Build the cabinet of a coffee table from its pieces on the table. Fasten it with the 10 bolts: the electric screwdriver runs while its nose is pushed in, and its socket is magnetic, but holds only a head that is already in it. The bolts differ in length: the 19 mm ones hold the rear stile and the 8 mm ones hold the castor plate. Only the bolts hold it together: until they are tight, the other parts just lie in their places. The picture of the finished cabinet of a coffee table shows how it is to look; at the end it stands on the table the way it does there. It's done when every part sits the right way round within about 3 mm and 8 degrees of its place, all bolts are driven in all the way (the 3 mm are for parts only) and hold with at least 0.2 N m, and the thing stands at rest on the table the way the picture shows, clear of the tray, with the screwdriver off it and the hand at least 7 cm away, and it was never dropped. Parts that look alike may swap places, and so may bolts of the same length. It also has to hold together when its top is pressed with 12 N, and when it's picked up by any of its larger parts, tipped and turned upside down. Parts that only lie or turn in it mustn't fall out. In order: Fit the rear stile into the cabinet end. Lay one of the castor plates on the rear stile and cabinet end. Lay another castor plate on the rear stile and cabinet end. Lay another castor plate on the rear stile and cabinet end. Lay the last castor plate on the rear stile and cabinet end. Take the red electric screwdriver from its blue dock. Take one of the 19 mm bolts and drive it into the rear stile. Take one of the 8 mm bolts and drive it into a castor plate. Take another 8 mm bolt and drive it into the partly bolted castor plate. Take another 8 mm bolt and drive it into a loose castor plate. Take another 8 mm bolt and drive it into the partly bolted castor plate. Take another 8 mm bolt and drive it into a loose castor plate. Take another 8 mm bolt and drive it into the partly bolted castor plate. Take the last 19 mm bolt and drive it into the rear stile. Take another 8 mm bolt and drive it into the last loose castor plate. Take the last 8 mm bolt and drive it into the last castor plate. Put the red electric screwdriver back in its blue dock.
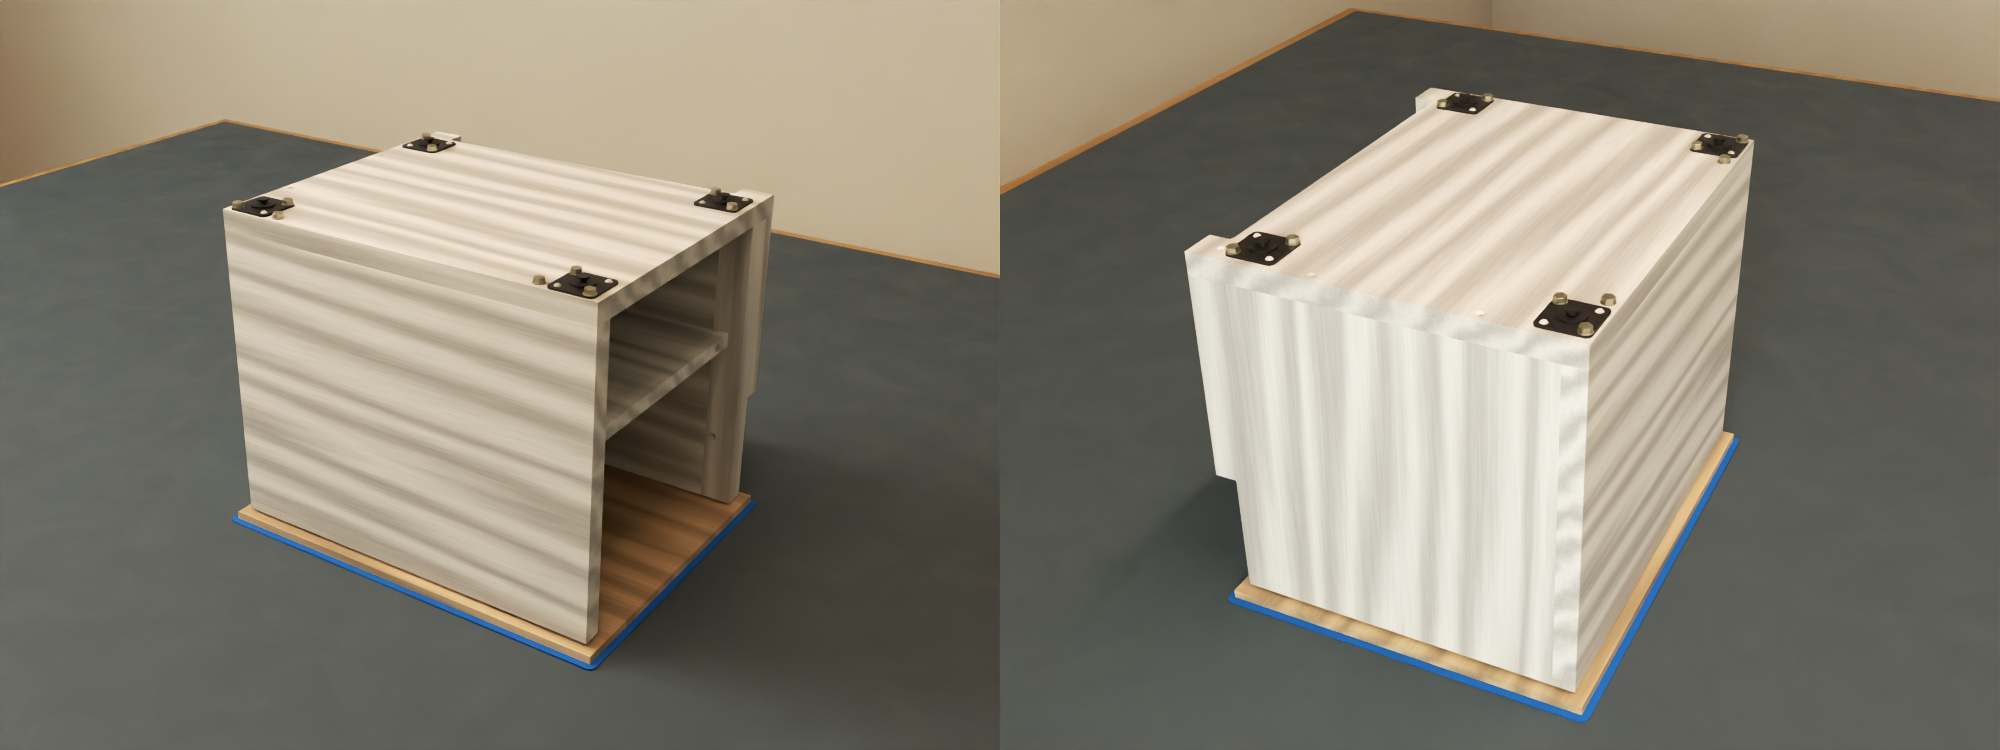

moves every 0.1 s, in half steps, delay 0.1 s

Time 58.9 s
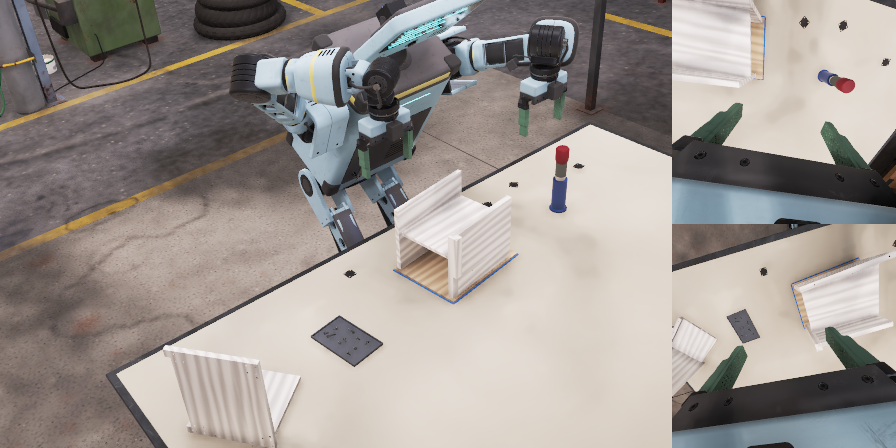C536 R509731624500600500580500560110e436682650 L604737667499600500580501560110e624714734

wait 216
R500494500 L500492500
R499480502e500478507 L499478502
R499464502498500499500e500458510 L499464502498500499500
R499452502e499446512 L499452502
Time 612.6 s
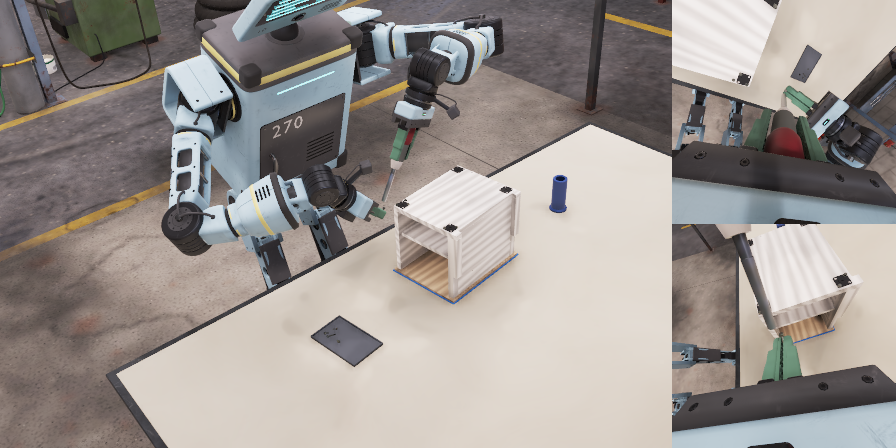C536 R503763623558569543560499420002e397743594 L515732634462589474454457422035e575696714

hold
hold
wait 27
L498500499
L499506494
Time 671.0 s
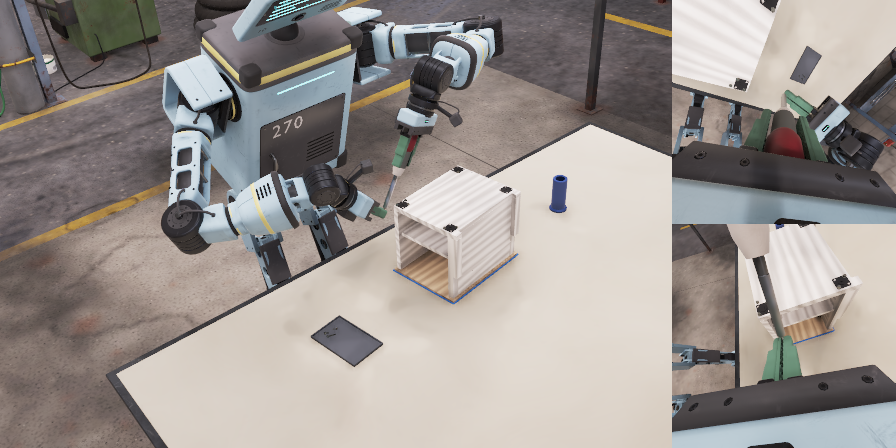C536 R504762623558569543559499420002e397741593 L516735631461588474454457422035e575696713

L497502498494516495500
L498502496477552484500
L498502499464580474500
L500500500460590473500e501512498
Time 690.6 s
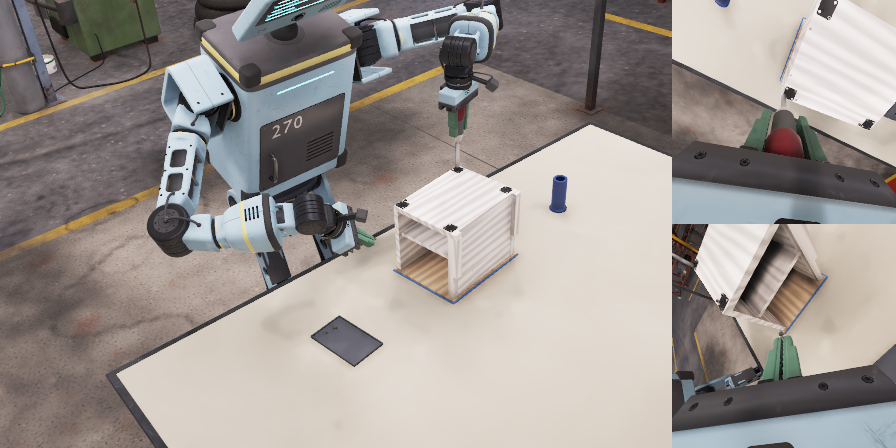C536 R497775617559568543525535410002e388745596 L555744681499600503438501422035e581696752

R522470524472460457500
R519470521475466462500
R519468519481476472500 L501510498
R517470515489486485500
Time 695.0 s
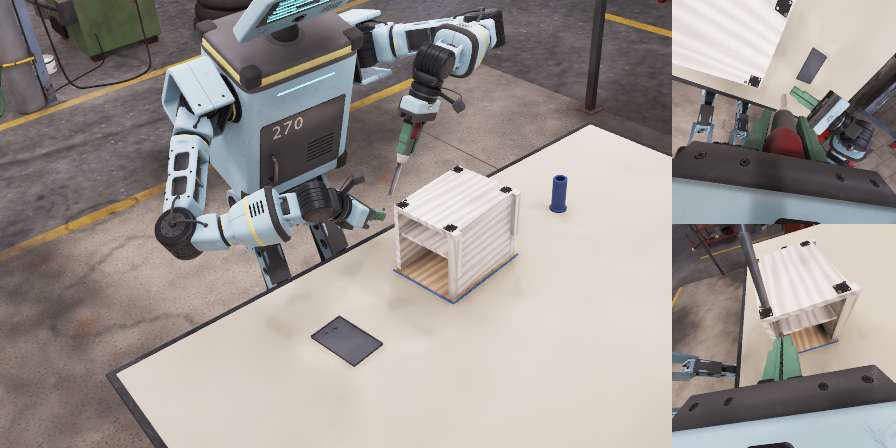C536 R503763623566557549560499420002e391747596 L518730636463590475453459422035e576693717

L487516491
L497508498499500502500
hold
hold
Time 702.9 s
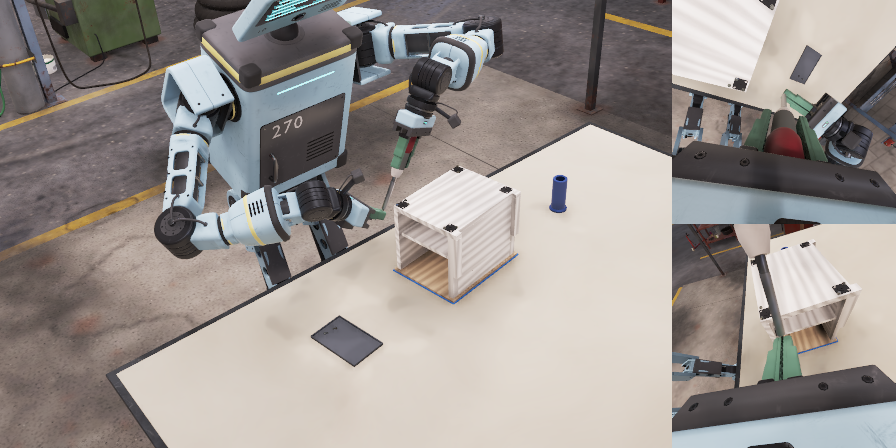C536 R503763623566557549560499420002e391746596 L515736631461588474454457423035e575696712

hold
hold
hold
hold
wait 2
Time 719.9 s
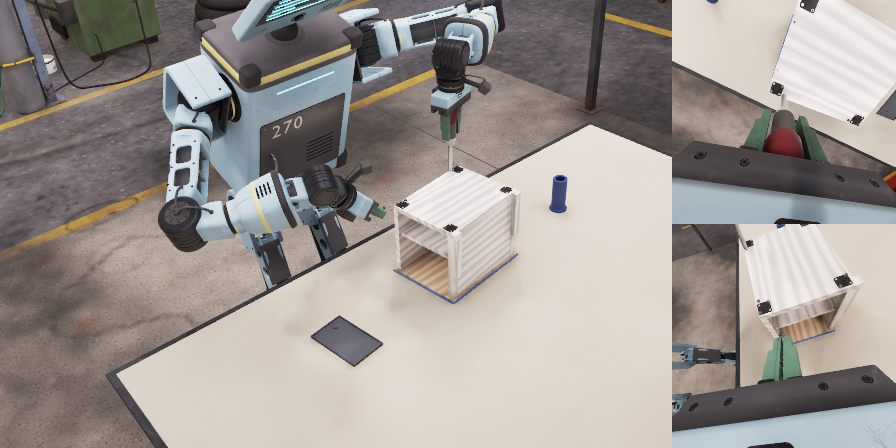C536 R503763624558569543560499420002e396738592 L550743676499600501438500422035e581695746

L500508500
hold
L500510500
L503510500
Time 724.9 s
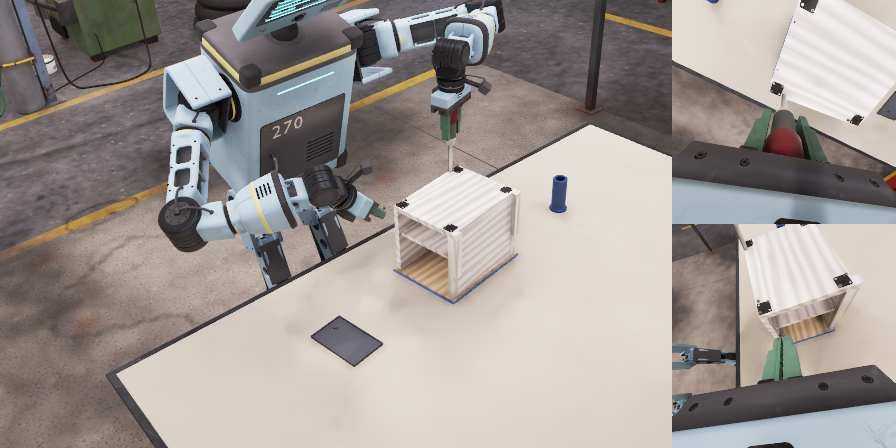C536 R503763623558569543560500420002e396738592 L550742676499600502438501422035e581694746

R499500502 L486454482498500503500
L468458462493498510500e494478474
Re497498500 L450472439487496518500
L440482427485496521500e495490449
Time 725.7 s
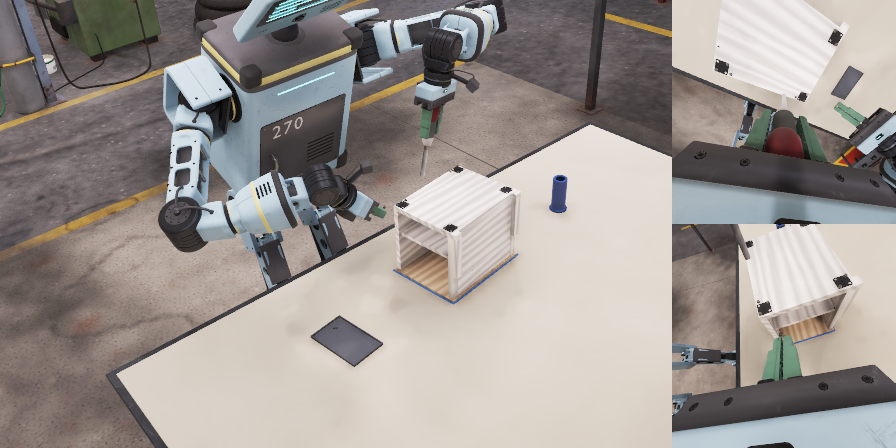C536 R503762623558569543560499420002e396738591 L533731655480597488444478420035e579690730

L438488428485496521500e487506453
L445492436488496521500
L454500447491496516500
L470512466493498510500
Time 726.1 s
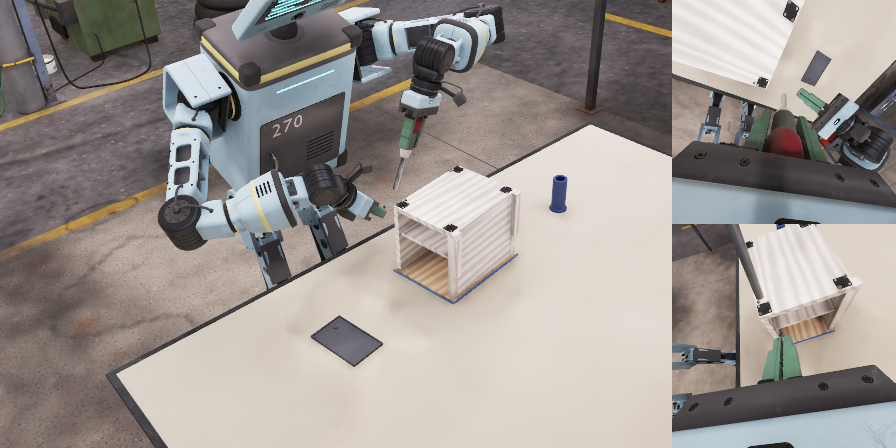C536 R503762623558569543560499420002e396737592 L519729639465591477451461422035e576691718

L485514484
L494512495
hold
hold
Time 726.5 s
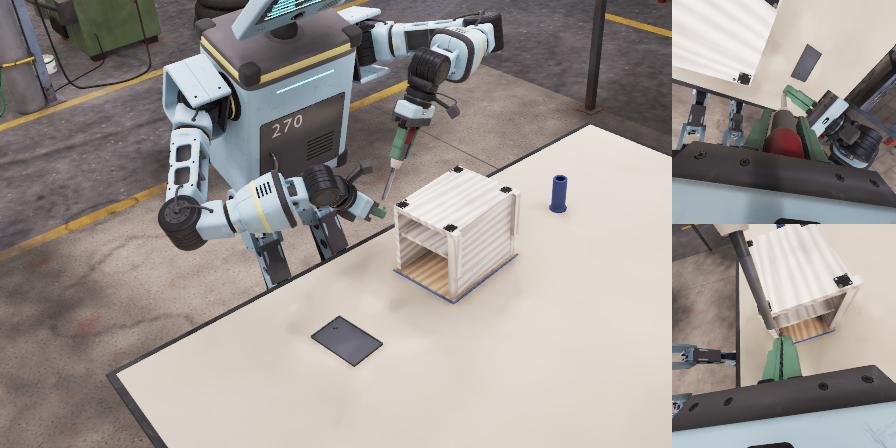C536 R503763624558569543560500420002e396737592 L515732634462589474453457423035e575694715

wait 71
L500500500
L501506496
L503510492
L503512490
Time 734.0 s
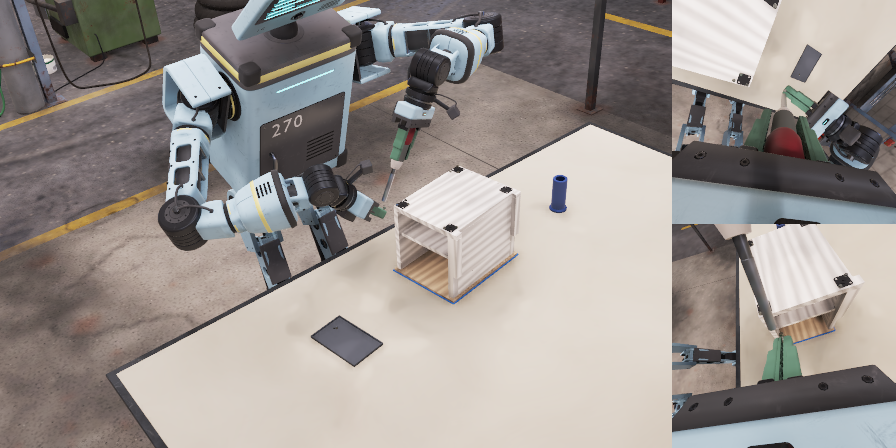C536 R503763624558569543560500420002e396737592 L515733633462589474453457423035e575695714

L501510491
R500498500 L499506494
L497502498
L498500499
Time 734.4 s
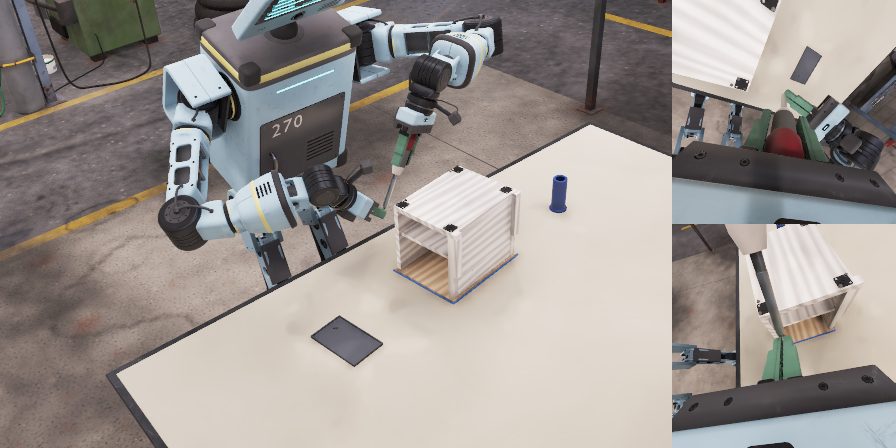C536 R503763623558569543560500420002e396737592 L515735632462589474453457423035e575696713

R500500500 L501500498
L501502498
L502502501
L498502503
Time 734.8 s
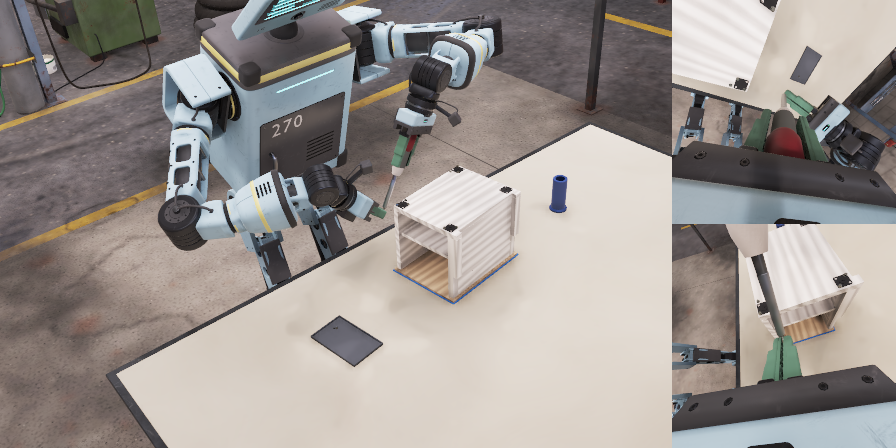C536 R503763623558569543560500420002e396737592 L515735631462589474453457423035e575696713

hold
L496500502
L496498499
L497498498
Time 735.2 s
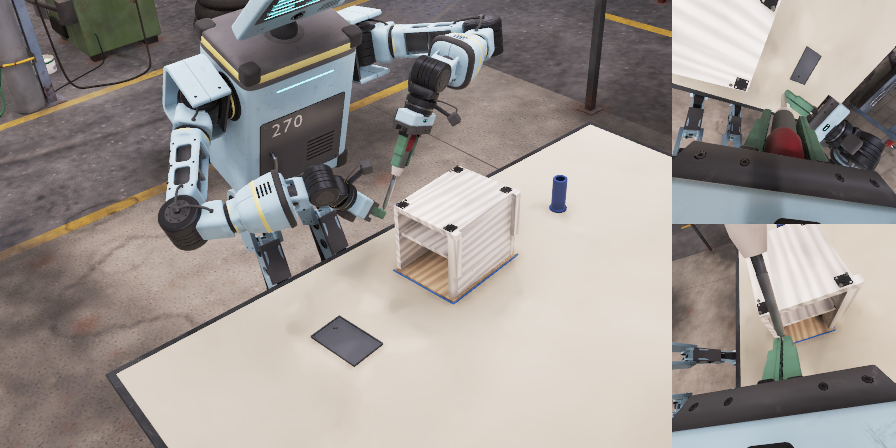C536 R503763624558569543560500420002e396737592 L515735632462589473454457423035e575696713

L498500496
L502502497
hold
L503502500
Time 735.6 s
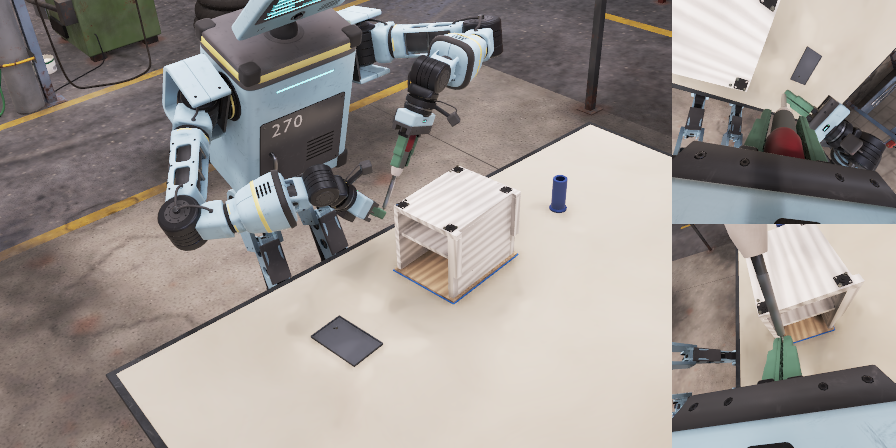C536 R503763623558569543560500420002e396737592 L515735631462589474453457423035e574696712

R500498503501500498500 L502502501
L500502503
L499502502
L498500499
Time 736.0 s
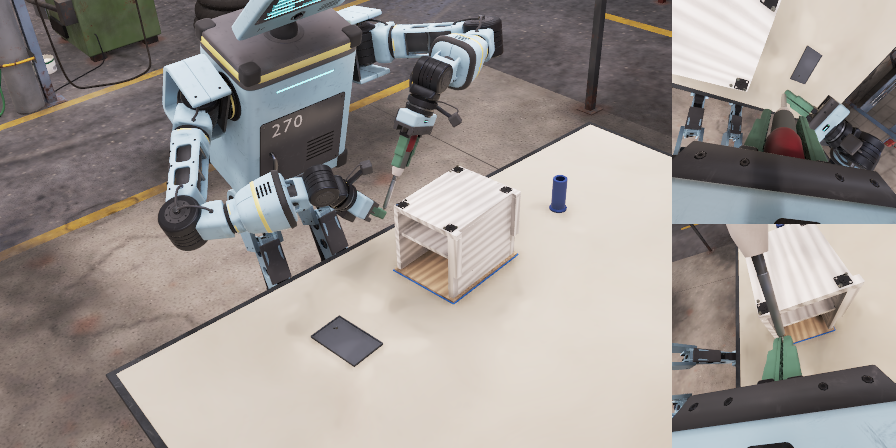C536 R503763624558569543560500420002e396738592 L516735632461588474453457423035e575696713

L498500499494514495500
L497500498477550484500
R500498500 L498500499464580474500e501508496
L498500499460590473500
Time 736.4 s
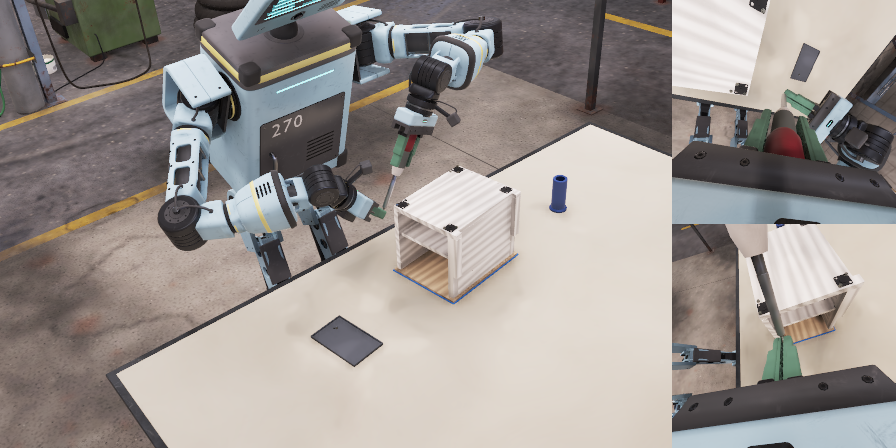C536 R503763623558569543560500420002e396738592 L515735632462589474439455435035e575697713

L498502499460592473500
L498498499458592472500
L500500500472564480500
R500500500 L500500500505490504500
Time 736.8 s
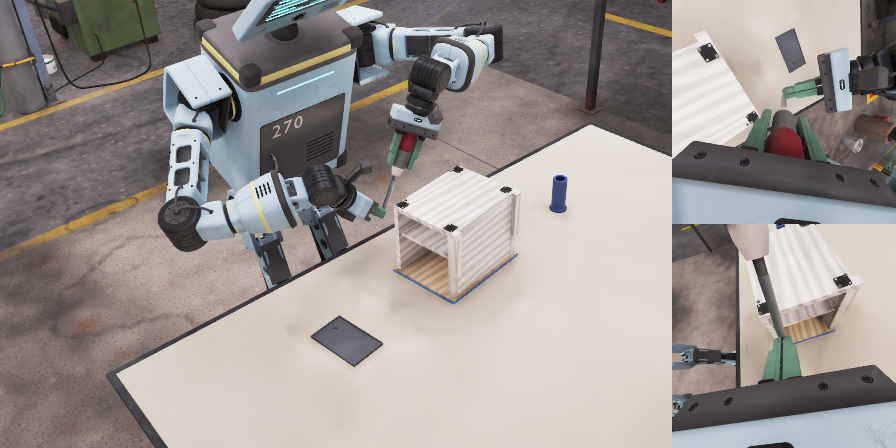C536 R503763623558569543560500420001e396738592 L515735632462589473407464512035e575701712

L501500498529432521500e500484503
L500500500539410528500
L502500501542406528500
L500498500542408528500
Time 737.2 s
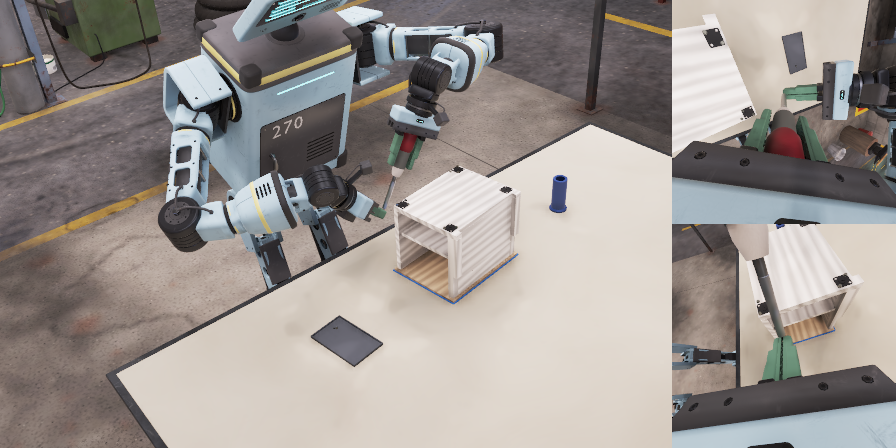C536 R503763623558569543560500420001e396738592 L515736632462588473416455470035e575699712

L500500500534424522500
L500500500518458513500
hold
hold
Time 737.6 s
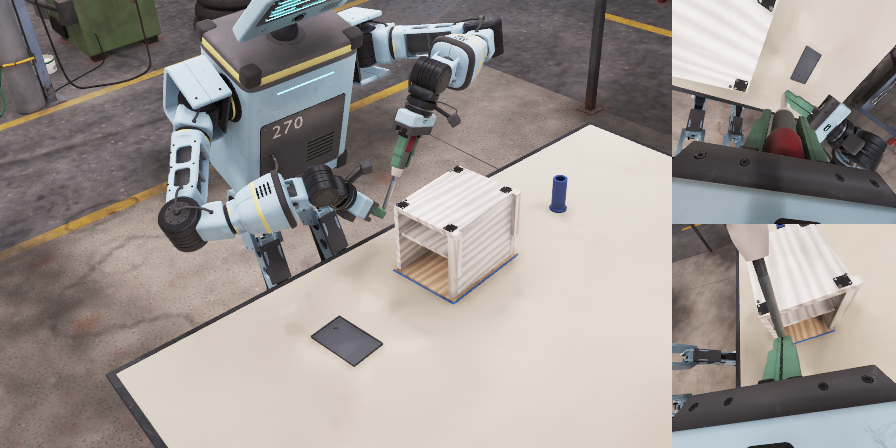C536 R503763623558569543560500420001e396738592 L515736631462589474453457423035e575696713

hold
hold
hold
hold
hold
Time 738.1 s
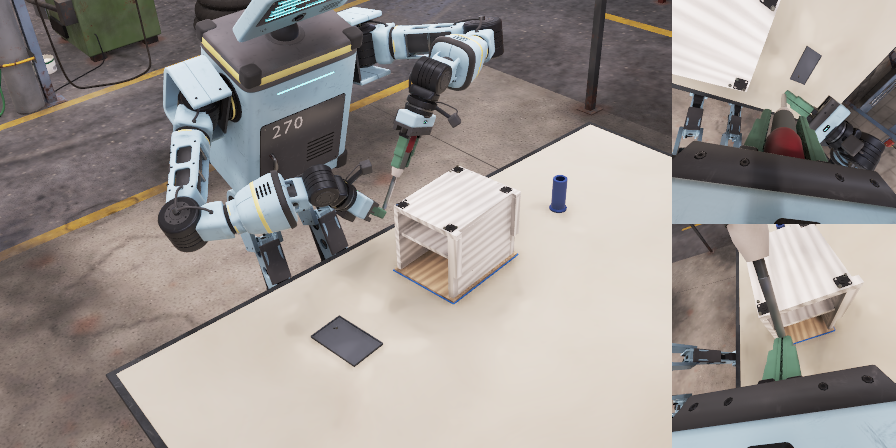C536 R503762623558569543560500420001e396738592 L515736631462588474454457423035e575696713

hold
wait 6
R500502500500500500514
R500502500500500500511 L500496500
hold
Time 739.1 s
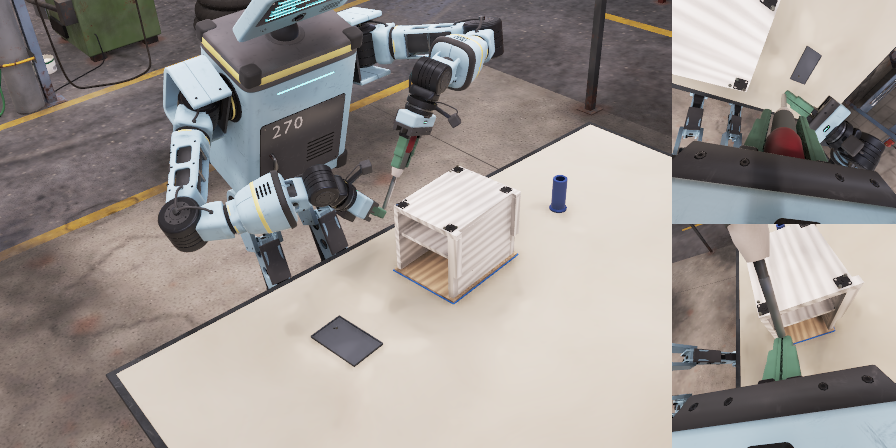C536 R503763623558569543560500420012e396738592 L515736631462588474454457423035e575696712

hold
R497496498 L502494504
R492490494 L506484505
R482486487499502502500 L522478511502500497500
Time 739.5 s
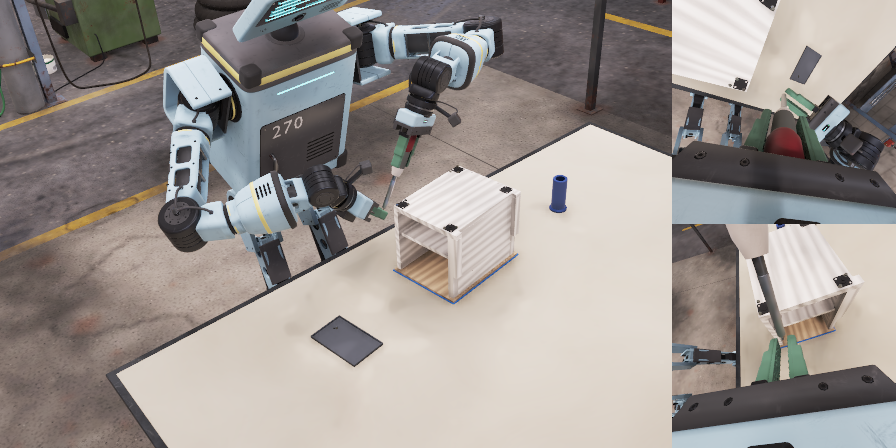C536 R503762623558569543560500420012e395738591 L516735632462588474454457423035e575696713

R469486478498504506500 L543480516505502494500e505482521
R460508466497508518503 L566486521507502487500
R458544462498514530500 L586494525510502483500
R458574459496518539496 L596502525513504482500
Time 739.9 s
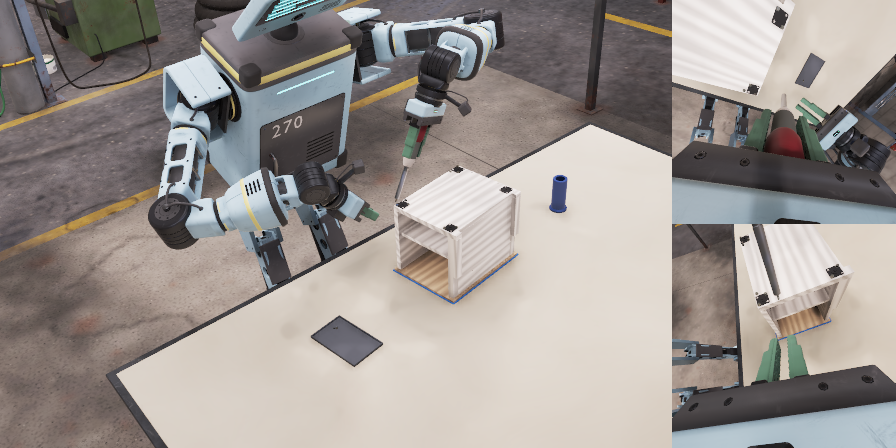C536 R496763617554575539555504417015e390734591 L527731636468592478450463422035e576693719

R454580454494520543500 L600500523513504482500
R452580453492524541500 L600498523512504479500
R454578454491524540500 L600498526512504479500
R453578456488524541500 L599498527512504479500
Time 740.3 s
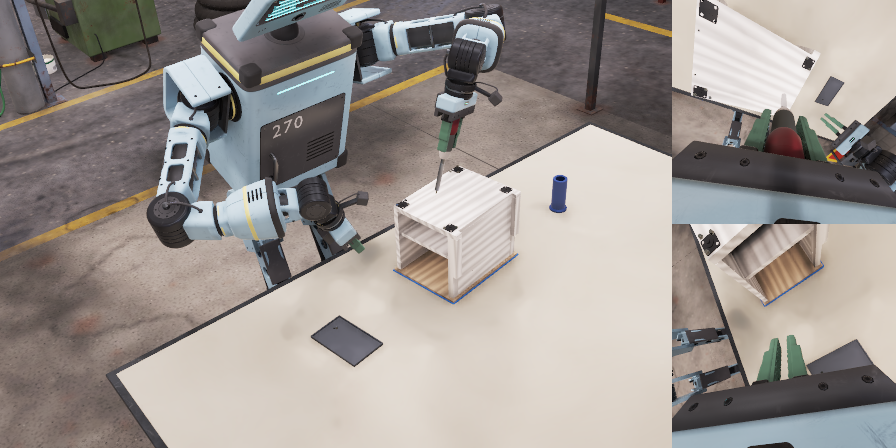C536 R486780607533590528537514408010e391734591 L549731641480597488443479420035e577691723

R450574456485526538500 L600496526512504479500e501486513
R450574456483526537503 L594500524513504482500
R451574455483528537500 L584508521512504484500
R453570456483526534495 L566518518508502486500
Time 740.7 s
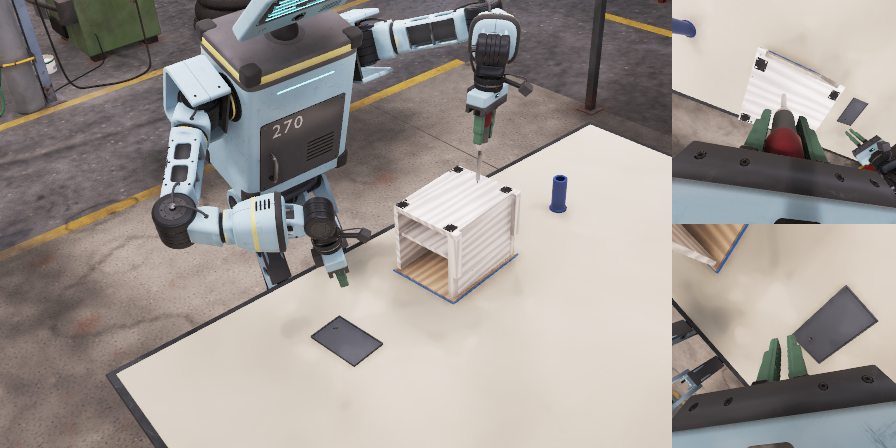C536 R475797597509599513515511402013e394736591 L569732647493600498439494421035e578690725

R458564459482524529500 L542524511504502491500
R467558471485518521500 L521526505504500495500
R480552483491510513504 L506522502
R491542491495504506500 L500514500500500500500
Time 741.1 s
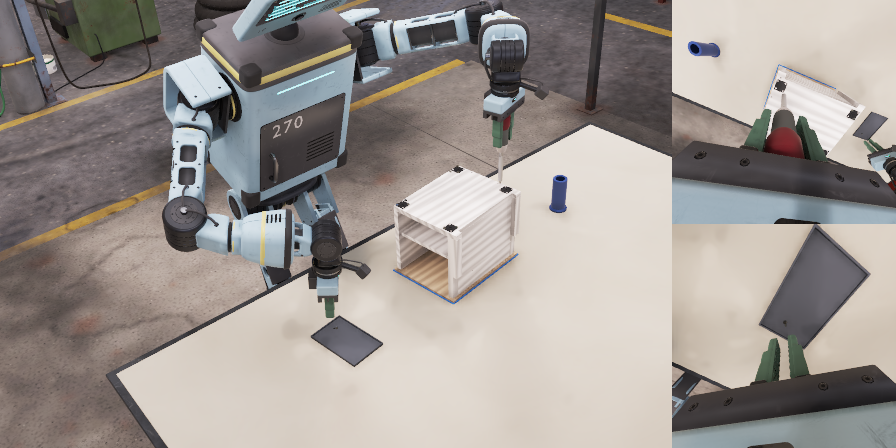C536 R468810590492600502498502400013e397739592 L577737650499600502438501422035e578691725

R497530498 L498506499
R500518500
hold
hold
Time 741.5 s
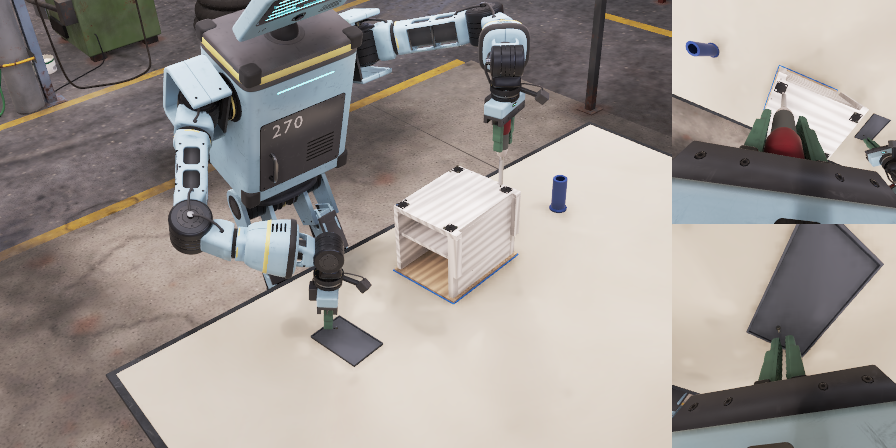C536 R467817589489599500496499400007e398741593 L577739649499600502438501422035e578692726

hold
hold
hold
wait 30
R502504501500504500500 L500502503
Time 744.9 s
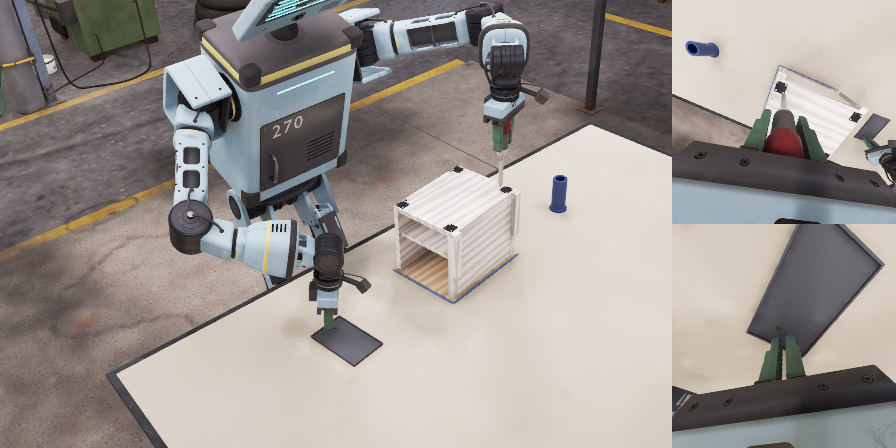C536 R467817589490599500496499400007e398741593 L577739649499600502438501422035e578692725

R502506504500508500500e506498499 L500506503
R504508505500510500500 L502508501
R505508504500508500500 L502506501
R502510504500506500500 L502504501
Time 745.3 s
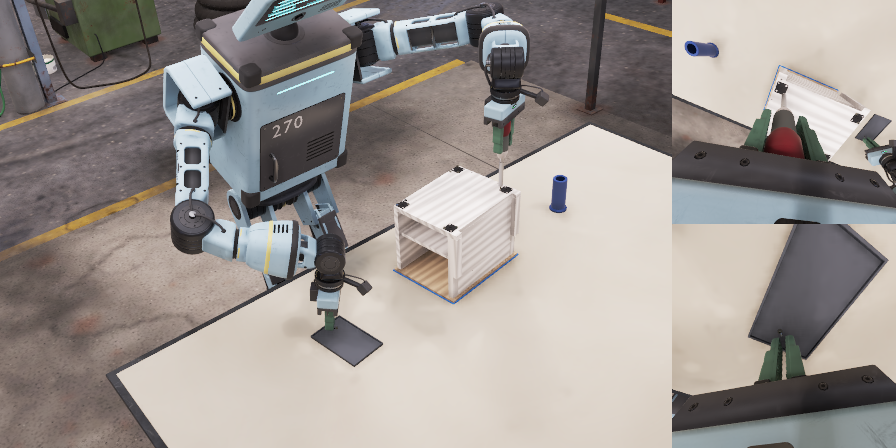C536 R467818590490599501490499400007e399742593 L578740650499600502438501422035e579693726

R502508501 L499504502
R500506500
R500506500 L500502500
L500502500
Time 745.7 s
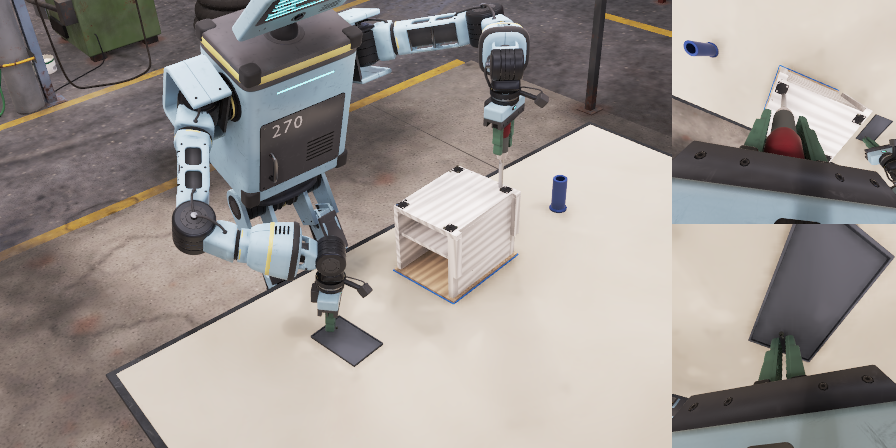C536 R468819590490599501489499401007e400742594 L578741650499600502438501422035e579694726

hold
hold
hold
hold
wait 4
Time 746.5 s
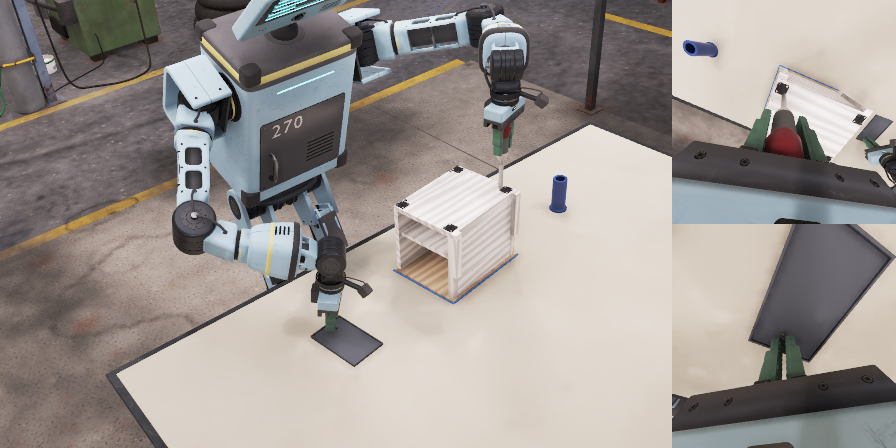C536 R468819590489599501489500401007e400742594 L578742650499600502438501422035e579694726

hold
hold
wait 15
R500506500500500500503
R500506500500500500503 L501502498
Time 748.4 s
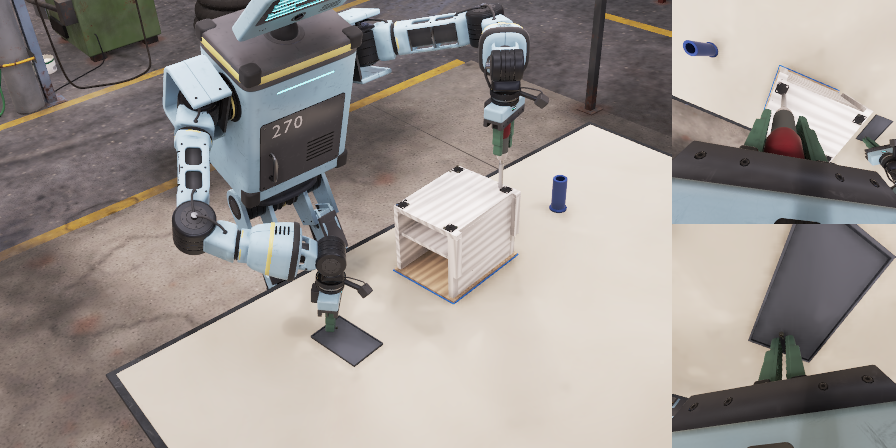C536 R468819590489599501489500401007e400742594 L578742650499600502438501422035e579694726

R500504503500500500490 L500504500
L500504500
L501506498
L500508497
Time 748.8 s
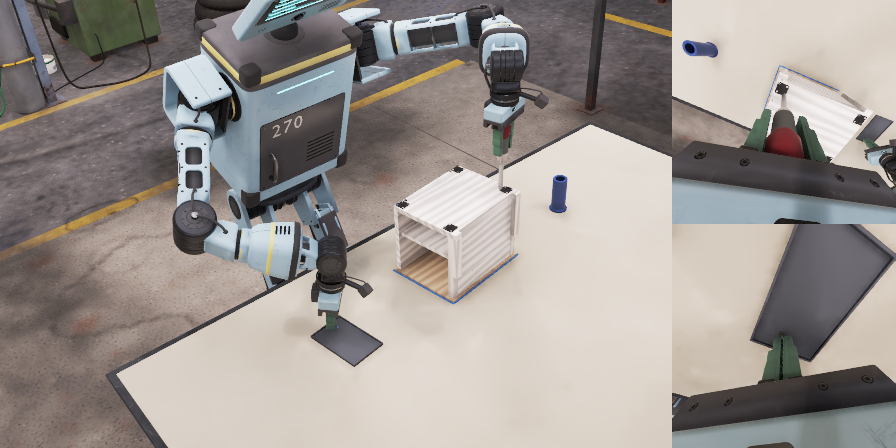C536 R468819590489599501489500401001e400742594 L578742650499600501438500422035e579694726

L500510497
L500510500
R498502496 L500510500
R499492494
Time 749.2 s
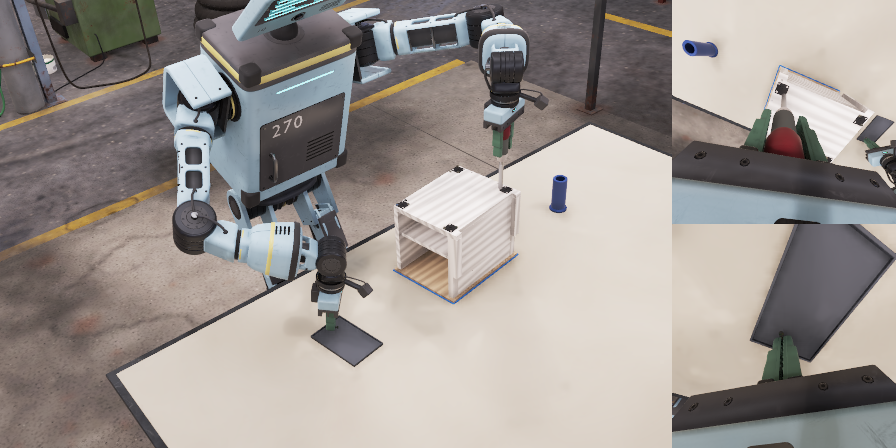C536 R468819590489599501488500401002e400742594 L577743650499600502438501422035e579694726

R502478497500498497500
R510458507503494492500 L500508497
R520442520508486489500
R539434535514476478500
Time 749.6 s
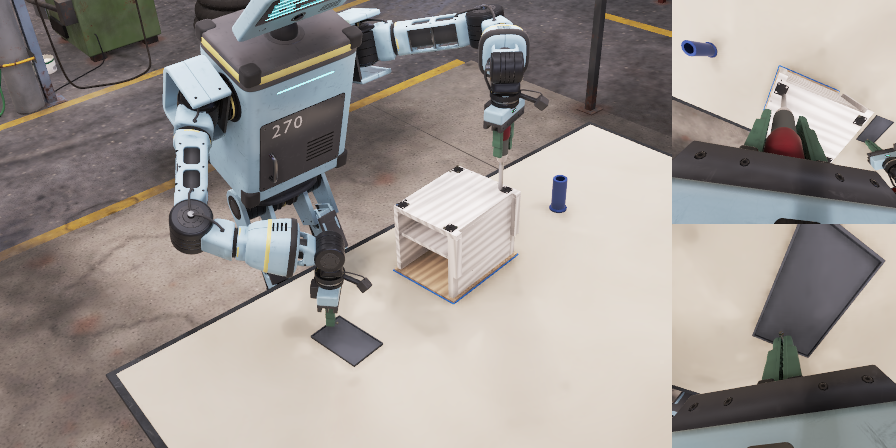C536 R469813591493600502492502400002e398739592 L577743650499600502438501421035e579694726

R552430548517470470500
R557428551517468466500 L501508498
R557426551516466465500
R554424549514468463500 L500510500
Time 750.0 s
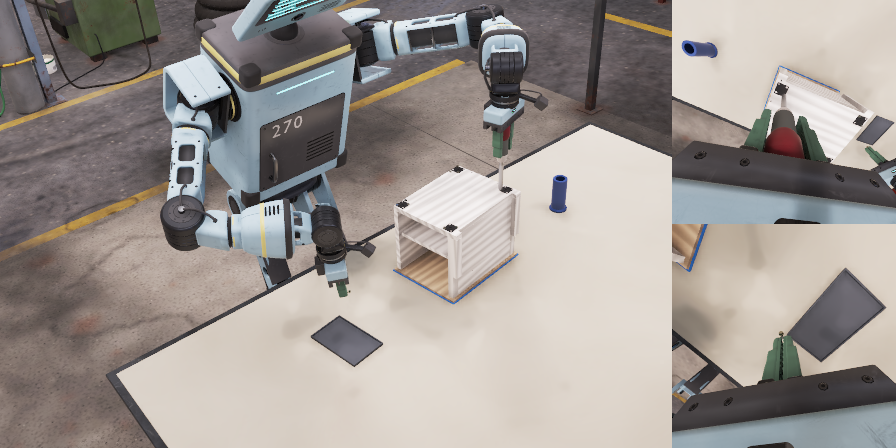C536 R480797602514598515517513402002e395737591 L577743650499600502438501422035e579694726

R554422549511468461500
R554424549509468460500 L502510501
R552426548508470459500
R552428548505474459500
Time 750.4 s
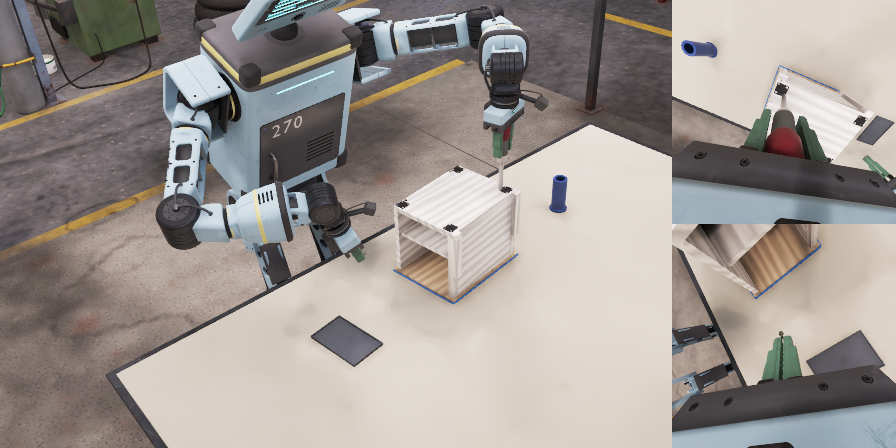C536 R491780613536589529544511411002e395736591 L577743650499600502438501422035e579694726

R550434544503476462500 L500508503
R540444534502482474500
R530456524502490484500
R519468514e514488495 L499510502
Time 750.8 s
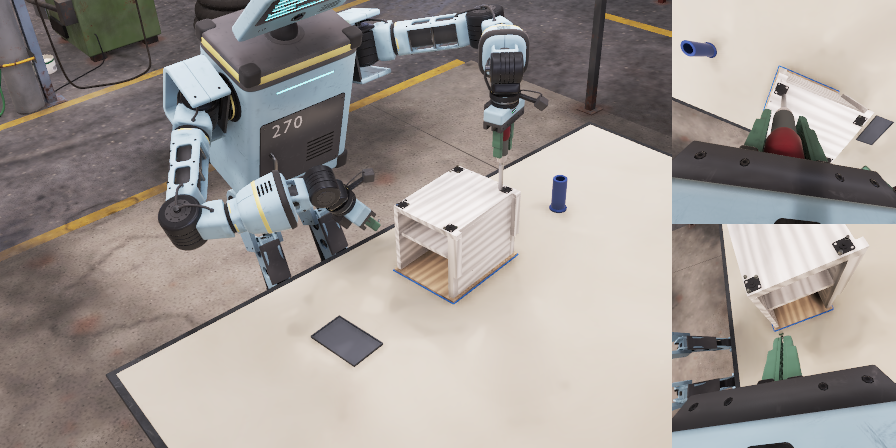C536 R501766621551577538559500419002e398736591 L577743650499600501438500421035e579694727

R511480508
R505490504
hold
L497510500
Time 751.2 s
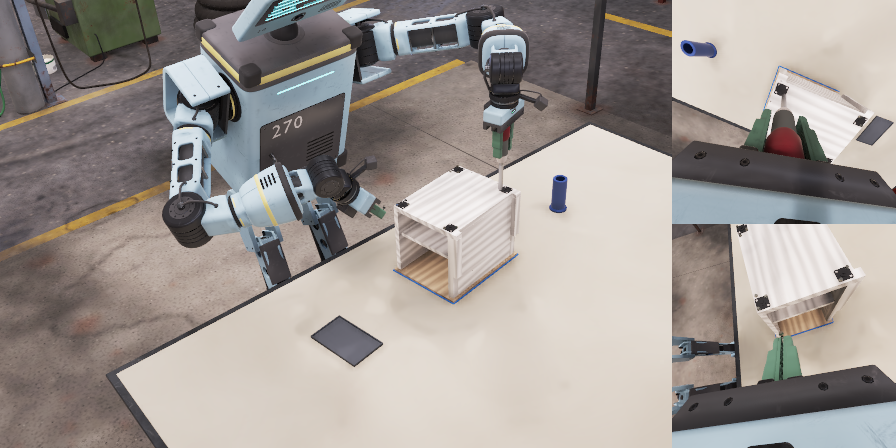C536 R503762623552576538560500420002e399735591 L577743650499600501438500421035e579695727

hold
L498510499
hold
hold
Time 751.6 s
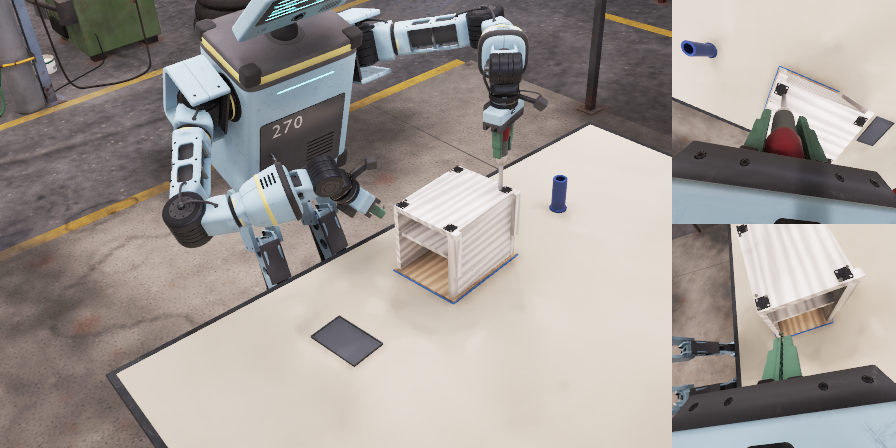C536 R503762623552576538560500420002e399735591 L577743650500600502438501421035e579695726

L500508500
hold
hold
L500510500
